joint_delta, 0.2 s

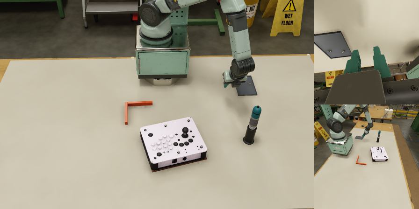R joints -56 51 -10 106 36 52 14, 205 308 107, -49 -4 -87, 8 -100 0, 27. Camera 1419 -57 1168, -71 2 -70, 2 100 0

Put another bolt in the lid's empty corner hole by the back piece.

R538533562526634469530500
